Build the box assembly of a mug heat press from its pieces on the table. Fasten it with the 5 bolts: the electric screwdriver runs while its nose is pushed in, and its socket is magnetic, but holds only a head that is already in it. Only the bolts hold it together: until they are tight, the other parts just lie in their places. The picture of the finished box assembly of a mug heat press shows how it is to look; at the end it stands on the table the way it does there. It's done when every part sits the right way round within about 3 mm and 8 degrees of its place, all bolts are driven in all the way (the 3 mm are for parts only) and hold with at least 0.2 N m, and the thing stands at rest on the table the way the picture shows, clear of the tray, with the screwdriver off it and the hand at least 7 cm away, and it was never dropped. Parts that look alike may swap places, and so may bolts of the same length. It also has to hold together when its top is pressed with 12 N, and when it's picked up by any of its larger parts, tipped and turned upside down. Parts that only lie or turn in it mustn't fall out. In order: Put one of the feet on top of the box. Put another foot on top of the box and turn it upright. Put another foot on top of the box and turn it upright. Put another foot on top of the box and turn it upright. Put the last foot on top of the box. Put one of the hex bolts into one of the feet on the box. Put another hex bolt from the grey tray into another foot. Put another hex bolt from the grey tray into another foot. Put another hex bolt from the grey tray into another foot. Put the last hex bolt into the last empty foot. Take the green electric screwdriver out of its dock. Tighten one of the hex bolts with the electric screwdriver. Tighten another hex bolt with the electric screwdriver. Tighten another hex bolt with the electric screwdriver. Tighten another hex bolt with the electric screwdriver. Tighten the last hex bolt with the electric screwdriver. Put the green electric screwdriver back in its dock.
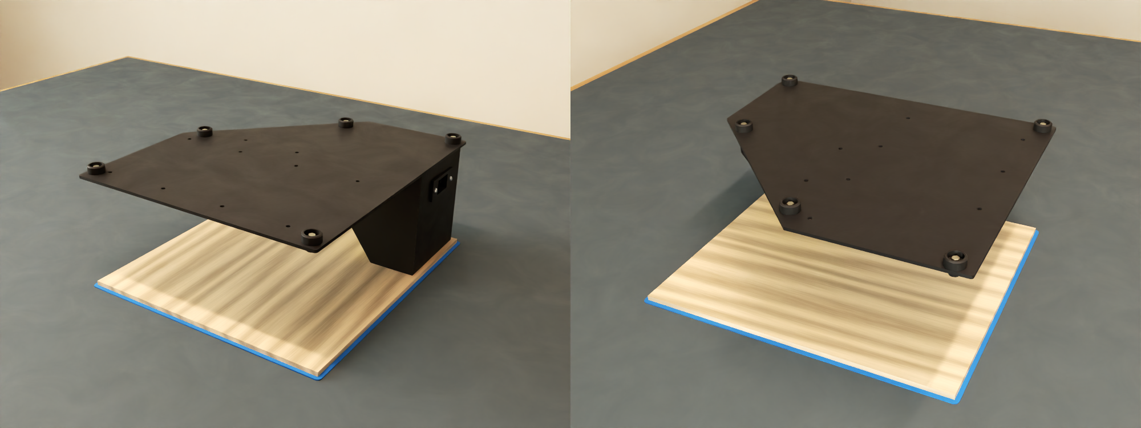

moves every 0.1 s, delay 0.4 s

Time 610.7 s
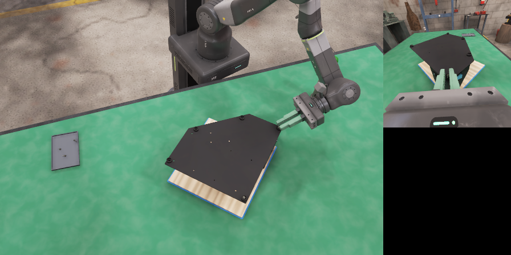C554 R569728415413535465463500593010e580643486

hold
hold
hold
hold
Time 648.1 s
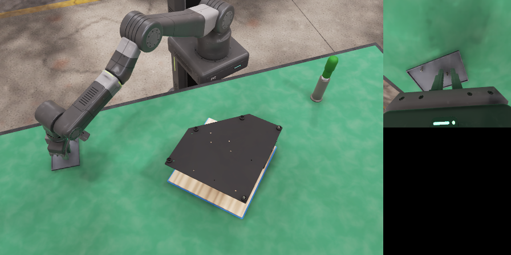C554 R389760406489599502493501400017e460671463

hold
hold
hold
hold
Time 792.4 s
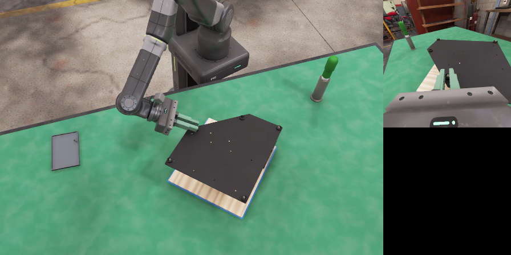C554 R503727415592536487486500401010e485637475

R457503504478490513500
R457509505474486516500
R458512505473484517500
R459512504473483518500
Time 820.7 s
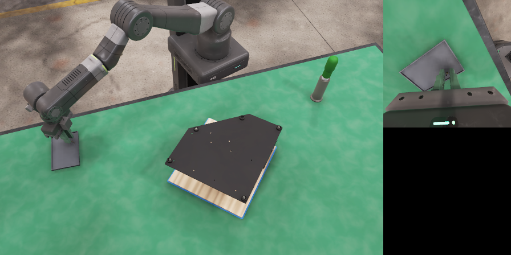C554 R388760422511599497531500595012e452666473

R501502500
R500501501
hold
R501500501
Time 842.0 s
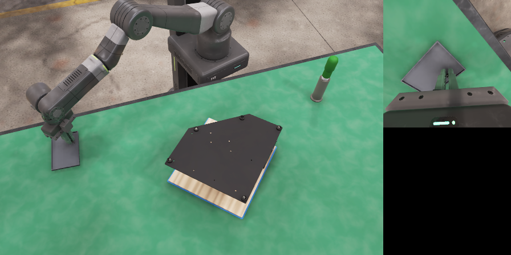C554 R388762422511599496543499590006e452666473

R544478503504498501500
R550482504506497501500
R551484505508496502500
R551485505509495503500
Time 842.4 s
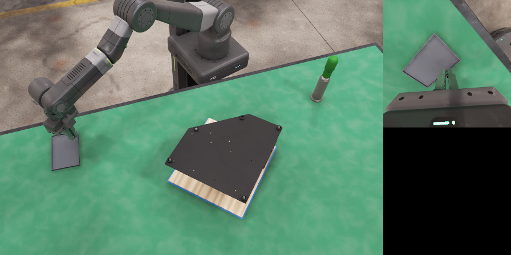C554 R393754422509600497543499590006e456660474

R552485505510495504500
R551485505509495505500
R550486504508494506500
R550485504508494506500
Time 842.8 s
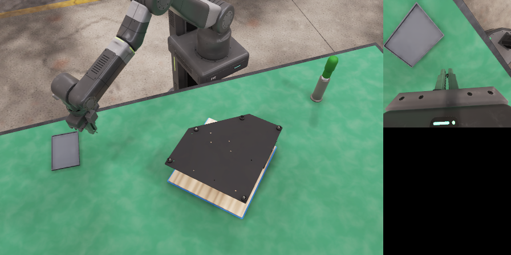C554 R414747424506600506539492592006e469646475

R551485504507495507500
R551486504506494508500
R550486504505494508500
R549485504505494508500
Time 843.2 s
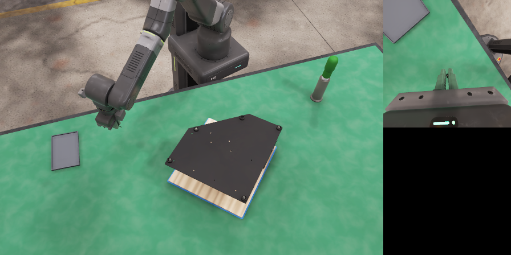C554 R439740426496598520531482593006e489634476

R548485504504494509500
R548485503503493509500
R549485502502493509500
R549485503502493510500
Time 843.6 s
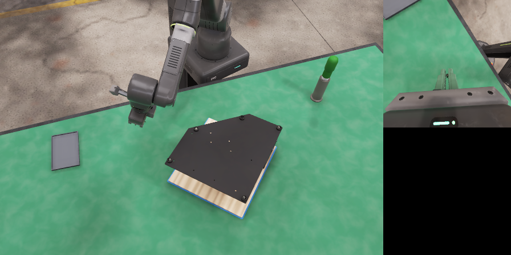C554 R457735427483595526526479594006e501628479

R548486503501493510500
R548485503500492510500
R548484502499492509500
R549484501497492509500
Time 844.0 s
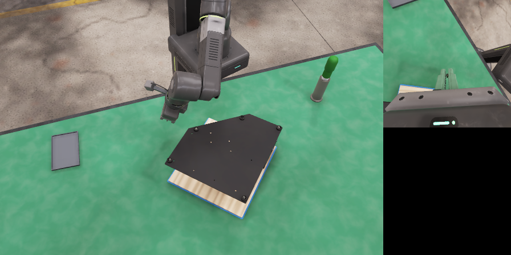C554 R478728428467590528519478596006e515623483

R549485501497492510500
R550486501496491510500
R549486501496491509500
R549486501495491508500
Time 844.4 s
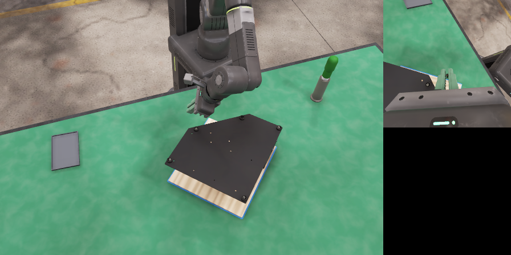C554 R499722428451584522511481598006e528619489

R549486500494490508500
R550489500493490507500
R550493500493491507500
R544504500495492505500
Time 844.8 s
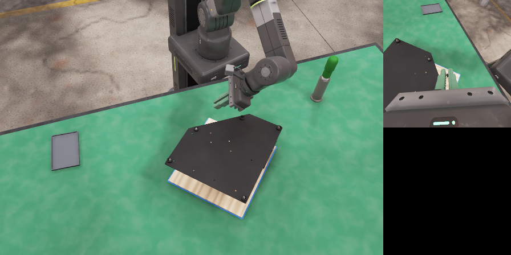C554 R523715428435576507498489599006e542618496

R535517500496494503500
R521524500
R508526501499499500500
R500520501
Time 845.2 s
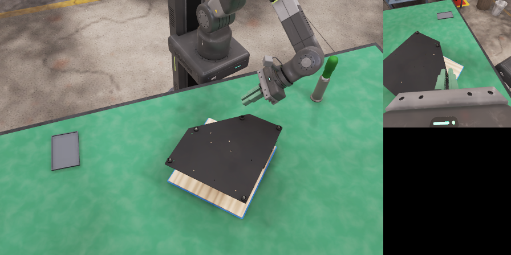C554 R544713428428569491485498599006e553619500

R499512501
R499506501
hold
hold
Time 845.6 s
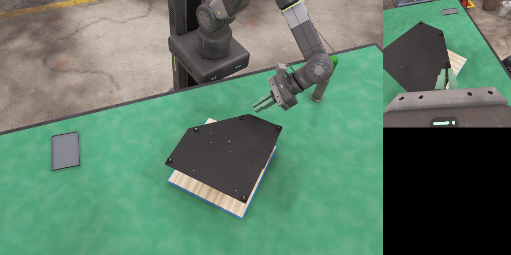C554 R550722428427568487483500598006e558623497

hold
hold
hold
hold
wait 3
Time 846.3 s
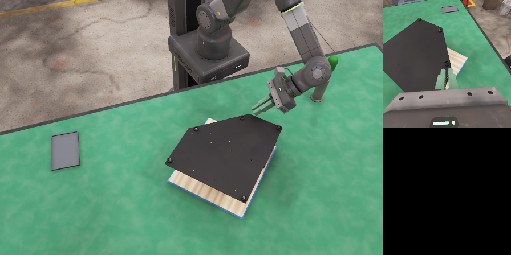C554 R550724428428568487482500598006e559624495

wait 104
R498499500
R495499500
R490500499
R485500498
R483500498
R484500499
R485501499
R488502499
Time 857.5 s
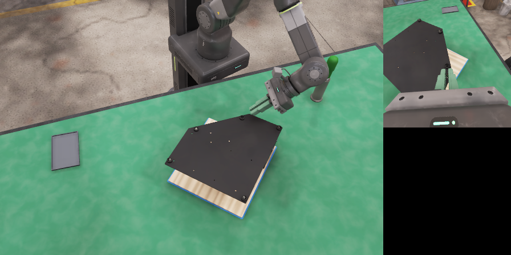C554 R546725427428568487483500598006e557623495

R491503499
R494503500
R497503500
R499502501
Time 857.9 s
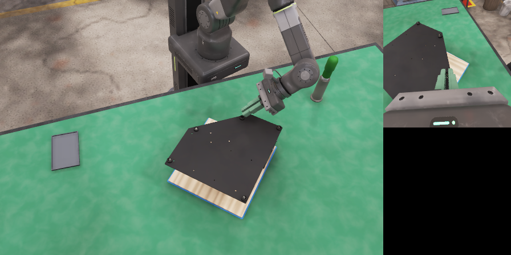C554 R540725426428568487483500598006e555623494

hold
hold
hold
hold
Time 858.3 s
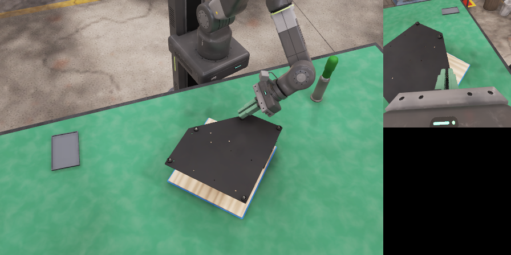C554 R538727426428568487482500598006e554623493

hold
hold
R499500501
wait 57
R500500501
R500502501
hold
hold
R500501500499500503500
R500500500499500508500
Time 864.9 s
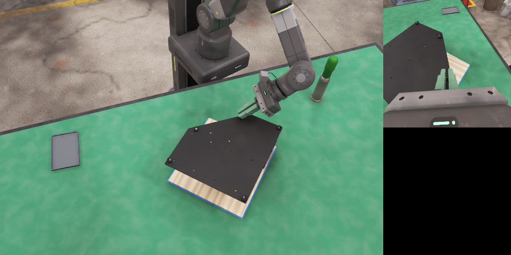C554 R538727426428568487482500598006e554623493

R500499501498500512500
R500499501498500513500
R501499501498500513500
R501499501498500512500
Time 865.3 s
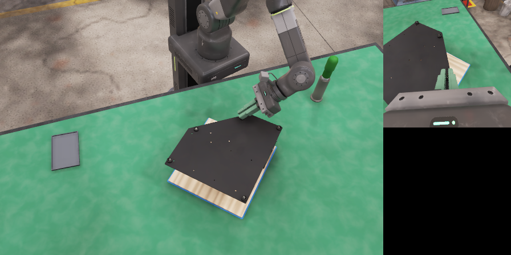C554 R538728426427567487483500598006e555624492

R501499501497499512500
R501499502497500513500
R501500502498500510500
R501501501500500505500
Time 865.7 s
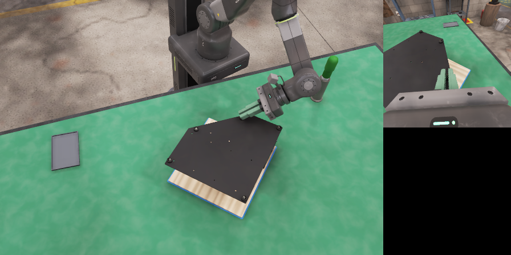C554 R539728426416552485483499598006e561629488

R499501501
R499502501
hold
hold
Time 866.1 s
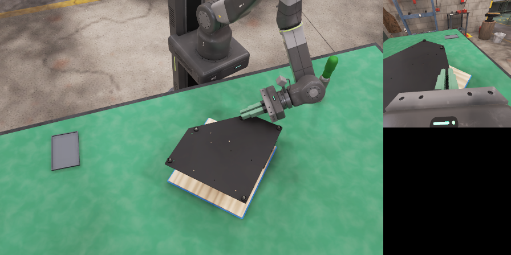C554 R540728426408536483482500598006e567634485

R499502501500500499500
hold
hold
hold
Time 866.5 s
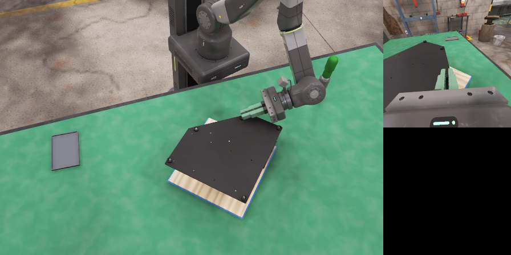C554 R540728426408535483482500598006e567635484

hold
hold
hold
hold
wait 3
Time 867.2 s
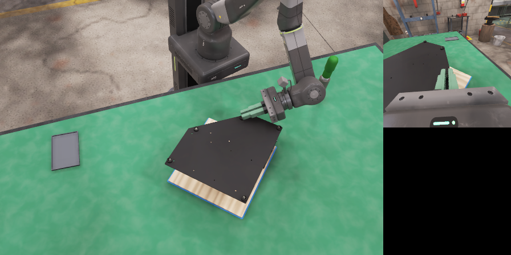C554 R540728426408534483482500598006e567635484

hold
hold
hold
hold
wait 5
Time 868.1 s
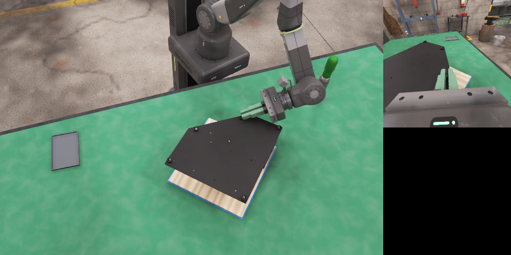C554 R540728426408534483482500598006e567635484

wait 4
R499501501
hold
R499500501
R499499502
hold
R499499501500500499514
R499500500500500500504
hold
hold
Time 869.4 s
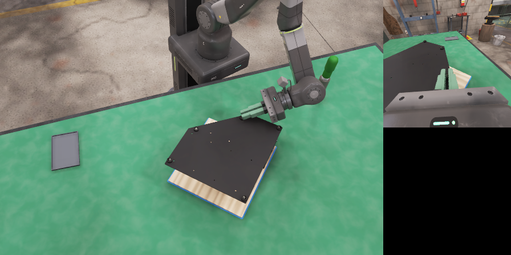C554 R540728426408535483482500598006e567635484

R499499501500500500495
hold
hold
R500500501500500500496
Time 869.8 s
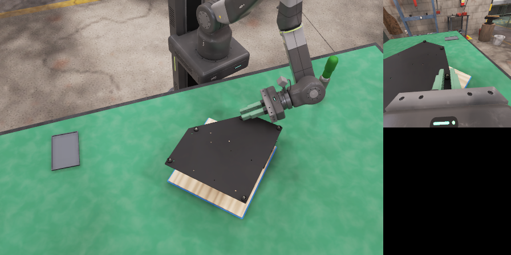C554 R540728426408535483482500598020e567634484

hold
hold
hold
hold
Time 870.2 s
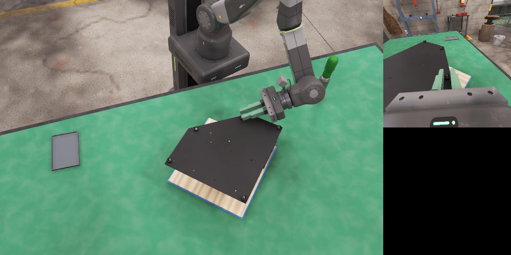C554 R540727427408535483482500598015e567634484

hold
hold
hold
hold
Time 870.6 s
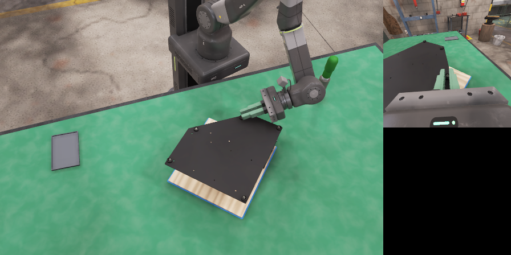C554 R540728427408535483482499598009e567634484

hold
hold
hold
hold
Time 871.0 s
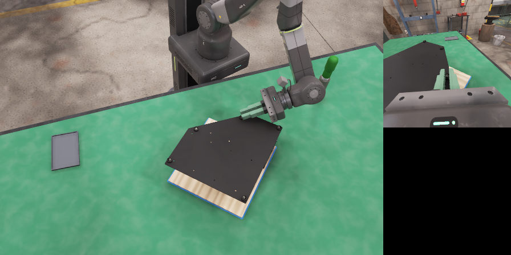C554 R540728427408535483482499598009e567634484

hold
hold
hold
hold
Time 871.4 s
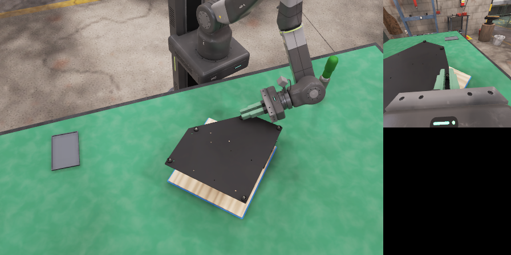C554 R540728427408535483482499598009e567634484

hold
hold
hold
hold
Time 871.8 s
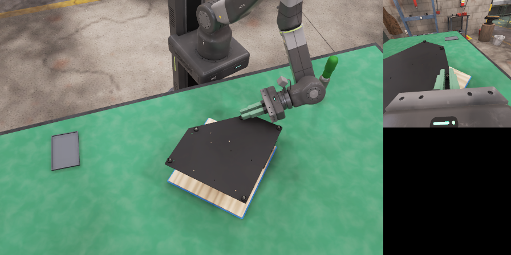C554 R540728427408535483482499598009e567634484

hold
hold
hold
hold
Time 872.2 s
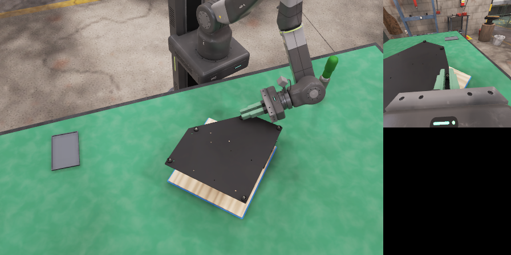C554 R540728427408535483482499598009e567634484

hold
hold
hold
hold
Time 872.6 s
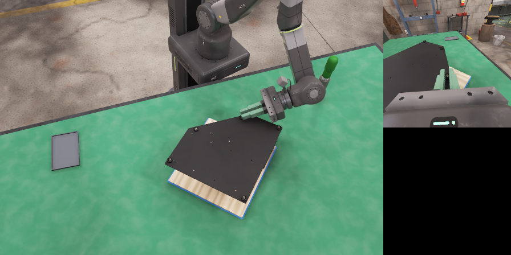C554 R540728427408535483482499598009e567634484

hold
hold
hold
hold
hold
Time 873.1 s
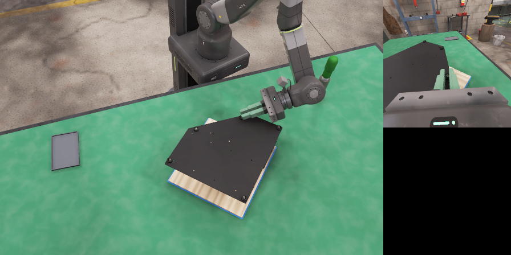C554 R540728427408535483482499598009e567634484

hold
hold
hold
hold
hold
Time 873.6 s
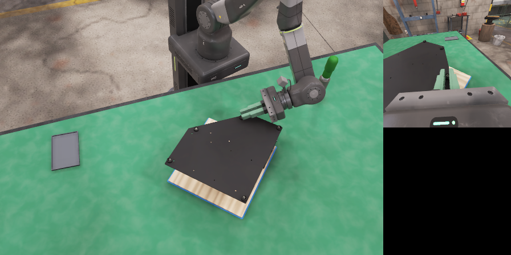C554 R540728427408535483482499598009e567634484

hold
hold
hold
hold
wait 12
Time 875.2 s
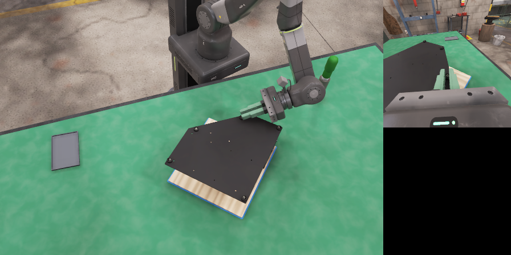C554 R540728427408535483482499598009e567634484

hold
hold
hold
hold
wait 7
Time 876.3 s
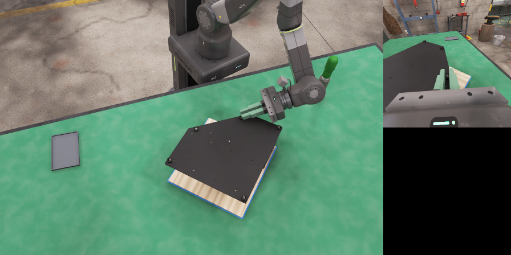C554 R540728427408535483482499598009e567634484

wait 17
R499499500
R499496500
R500490501e500490500
R500483501e501483499
R499478501e501478499
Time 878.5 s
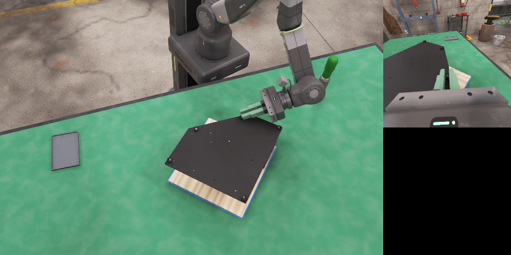C554 R540728427408535483482499598009e567634484

R499475501e500475499
R499470501e500470499
R500467501e501466498
R500465500e502463497
